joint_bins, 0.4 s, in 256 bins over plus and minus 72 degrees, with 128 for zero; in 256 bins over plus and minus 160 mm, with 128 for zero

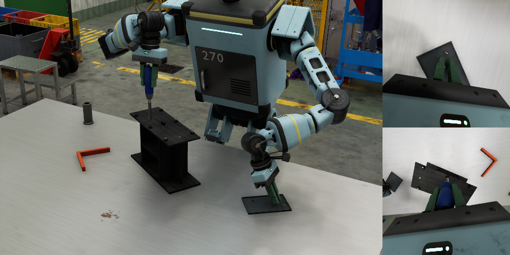R joints 97 21 -59 98 76 -115 64, 488 -95 360, 13 1 -99, 10 -99 0, 29. L joints 64 47 -74 92 44 -95 138, 449 381 27, -2 44 -90, 100 4 0, 10. Torso joints 480. Base. Camera 1841 858 966, -78 -45 -42, -50 86 1

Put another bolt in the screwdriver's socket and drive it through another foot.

128 128 128 128 128 128 128 1 128 128 128 128 128 128 128 23 128 128 128 128
